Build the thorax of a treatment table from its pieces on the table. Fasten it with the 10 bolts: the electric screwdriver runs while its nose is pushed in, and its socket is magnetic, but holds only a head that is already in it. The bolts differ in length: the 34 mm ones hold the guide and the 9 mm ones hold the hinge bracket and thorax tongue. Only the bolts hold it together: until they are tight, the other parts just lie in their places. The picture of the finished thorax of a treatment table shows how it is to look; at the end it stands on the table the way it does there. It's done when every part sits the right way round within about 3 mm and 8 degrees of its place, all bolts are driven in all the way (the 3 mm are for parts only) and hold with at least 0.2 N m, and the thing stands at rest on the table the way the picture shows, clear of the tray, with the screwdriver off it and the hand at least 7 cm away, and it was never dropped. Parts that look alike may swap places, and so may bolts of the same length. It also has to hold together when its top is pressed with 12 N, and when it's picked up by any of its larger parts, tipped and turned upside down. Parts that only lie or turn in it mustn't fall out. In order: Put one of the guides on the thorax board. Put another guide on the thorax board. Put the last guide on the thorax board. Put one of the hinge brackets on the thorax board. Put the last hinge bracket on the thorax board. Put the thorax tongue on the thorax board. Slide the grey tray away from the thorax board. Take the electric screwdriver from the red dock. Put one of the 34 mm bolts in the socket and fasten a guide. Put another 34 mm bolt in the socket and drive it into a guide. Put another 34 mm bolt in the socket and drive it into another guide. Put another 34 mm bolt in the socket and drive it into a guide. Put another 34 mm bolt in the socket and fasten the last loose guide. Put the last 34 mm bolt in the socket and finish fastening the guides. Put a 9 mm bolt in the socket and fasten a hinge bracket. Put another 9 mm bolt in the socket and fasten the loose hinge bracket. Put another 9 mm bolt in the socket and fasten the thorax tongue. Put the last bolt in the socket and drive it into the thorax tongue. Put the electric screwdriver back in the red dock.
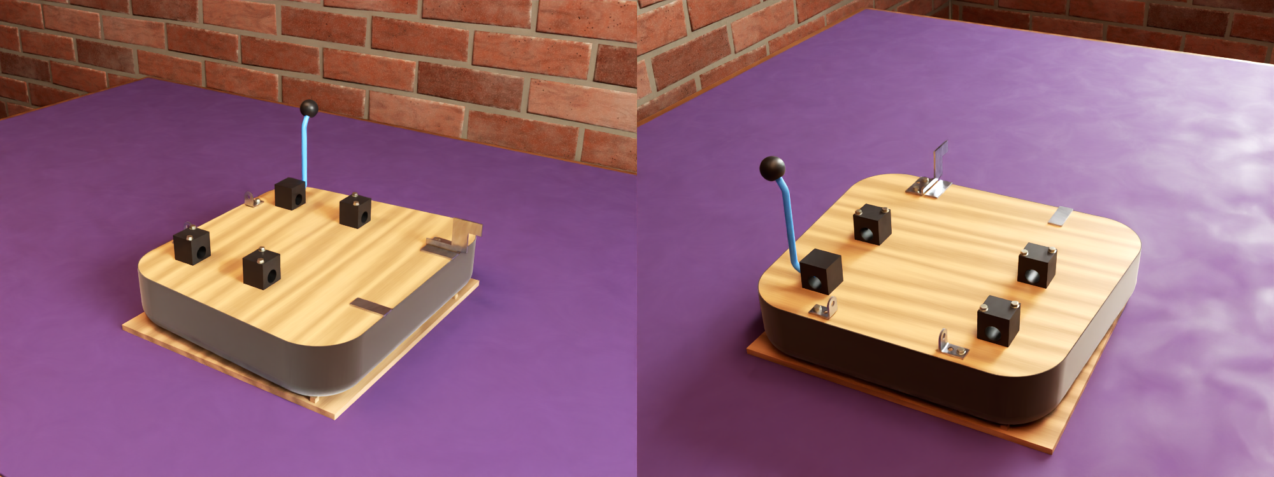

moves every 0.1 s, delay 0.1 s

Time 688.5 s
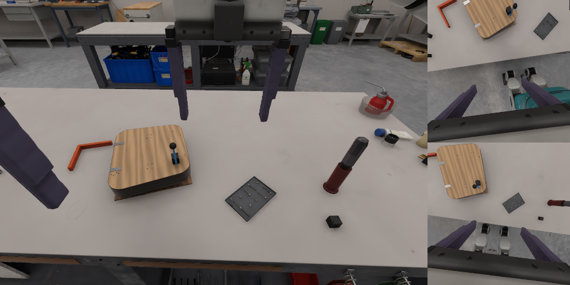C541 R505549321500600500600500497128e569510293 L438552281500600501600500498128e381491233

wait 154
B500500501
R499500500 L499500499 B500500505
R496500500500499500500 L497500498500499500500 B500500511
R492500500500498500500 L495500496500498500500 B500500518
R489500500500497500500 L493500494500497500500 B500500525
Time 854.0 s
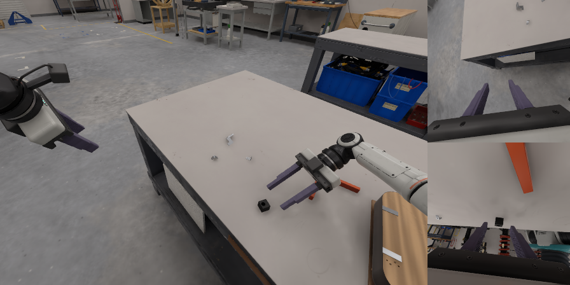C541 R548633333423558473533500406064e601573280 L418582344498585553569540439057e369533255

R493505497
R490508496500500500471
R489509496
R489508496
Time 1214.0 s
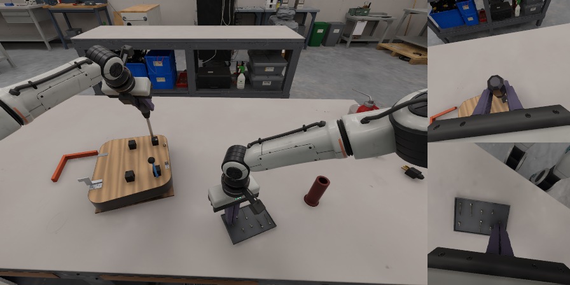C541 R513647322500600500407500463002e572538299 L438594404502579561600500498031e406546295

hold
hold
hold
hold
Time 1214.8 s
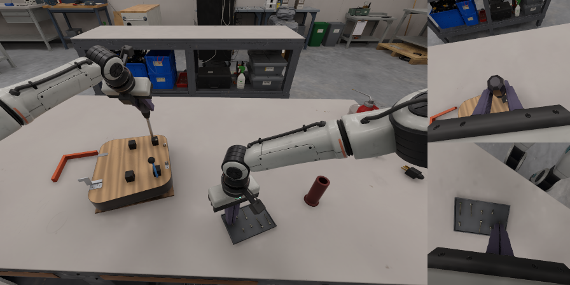C541 R513647322500600500407500463002e572538299 L438594404502579561600500498031e406546295

hold
hold
hold
hold
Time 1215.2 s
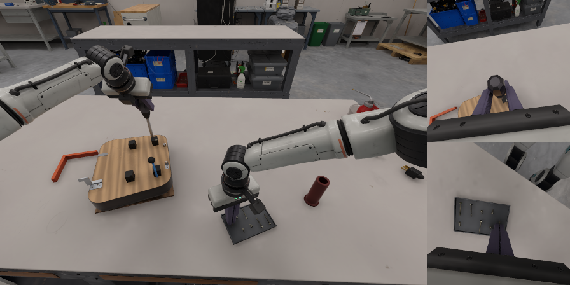C541 R513647322500600500407500463002e572538299 L438594404502579561600500498031e406546295

hold
hold
hold
hold
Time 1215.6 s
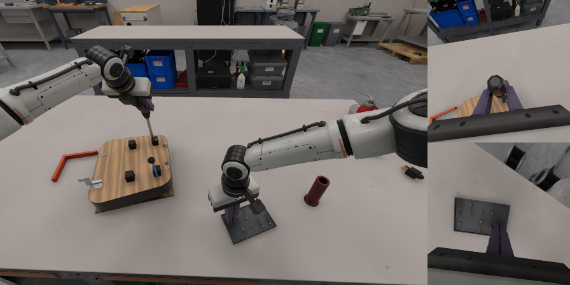C541 R513647322500600500407500463002e572538299 L438594404502579561600500498031e406546295

hold
hold
hold
hold
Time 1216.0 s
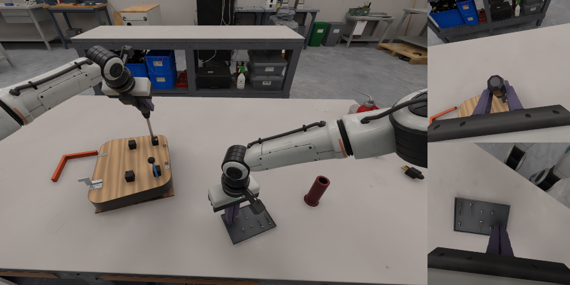C541 R513647322500600500407500463002e572538299 L438594404502579561600500498031e406546295

R500500500
R500497500 L501506500
R501491500
R501485501501500500500 L501505500
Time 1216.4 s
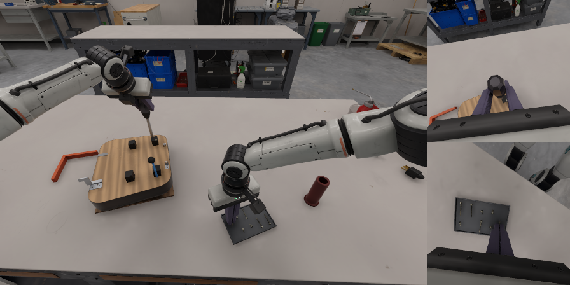C541 R514645322500600500407500463002e573537299 L438594404502579561600500498031e406546295

R502480504502500500500
R502478510504501500500 L500505500
R504484520509501500500
R507492530513502501500e502486498
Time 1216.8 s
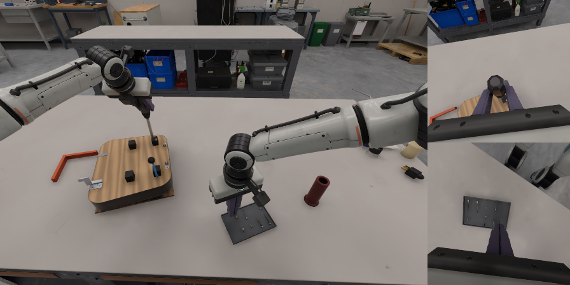C541 R515637327500600508407503464002e576531298 L438594404502579561600500498031e406546295

R507497535516503502500e505493498
R507499537518503502500e510505498 L500506499
R507499537519502503500
R505498536519502504500
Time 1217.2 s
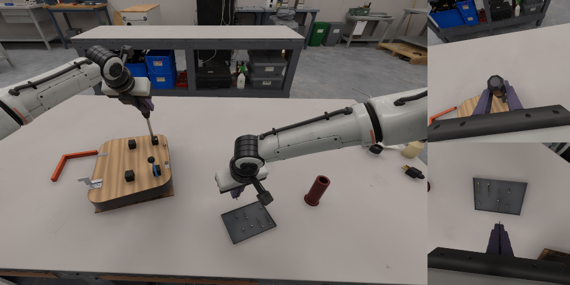C541 R518635343497594534405508470002e579530297 L438593404502579561600500498031e405546295

R503497533518501505500e515516498
R501497531518500506500
R500497529518500507500
R497496526518499507500
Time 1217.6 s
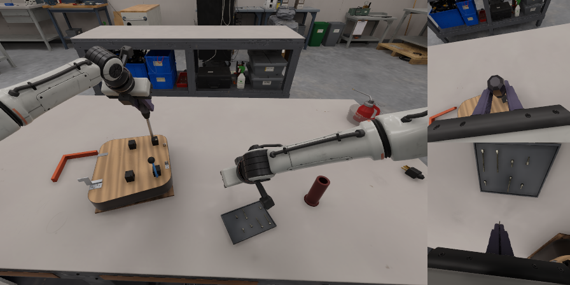C541 R519634357490581558404507473002e585538296 L438594404502579561600500498031e405546295

R496492523517498508500
R495488520517497509500
R494484516517496509500
R492482513516495509500 L500506500
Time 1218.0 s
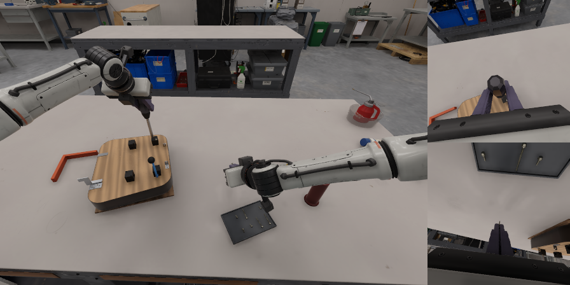C541 R517629365478562575405502470002e592547293 L438594404502579561600500498031e405546295

R491480508515494510500
R490480503515493510500
R489480498515491509500
R488481494514490509500
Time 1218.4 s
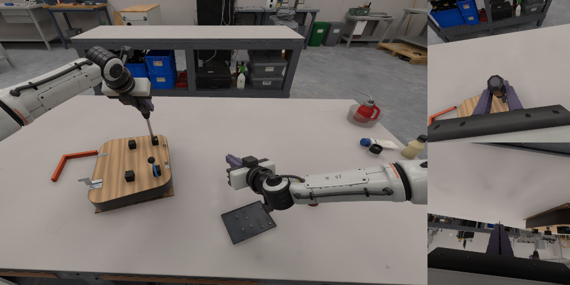C541 R512620367462539583409496460002e599556288 L438594404502579561600499498031e406546295

R488482489513489509500 L500506499
R486483483512488508500
R485484478511487507500
R485485473511486507500
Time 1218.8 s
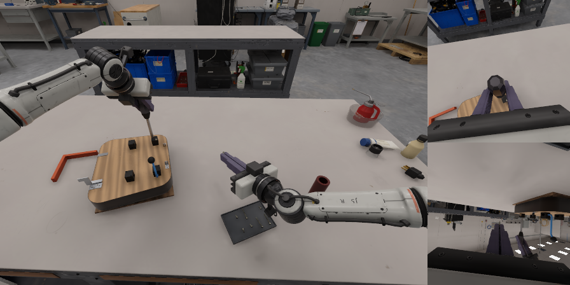C541 R507612359443519580418494443002e606565280 L438594404502579561600499498031e405546295

R487488468510485506500 L501507499
R488492464509484504500e512509484
R489496463508485503500
R490499466507487502500 L500507499
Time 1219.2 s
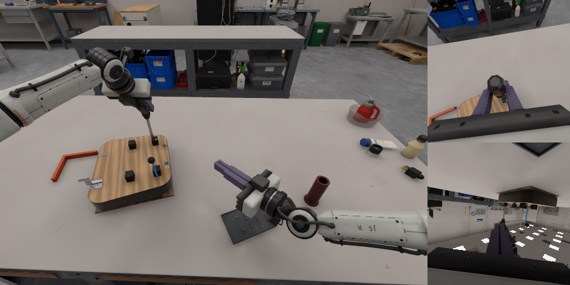C541 R502608344426504567433498426002e612569273 L438595404502579561600500498031e405546295

R493500476505490501500 L500507500
R496500488503494501500
R498500496
hold
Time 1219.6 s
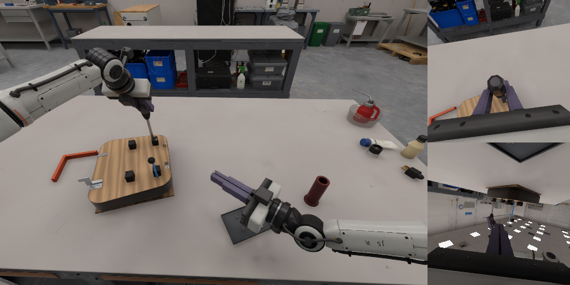C541 R500608337420500560440501420002e613570272 L438595404502579561600499498031e405546295

hold
hold
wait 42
L501505500
L501499500
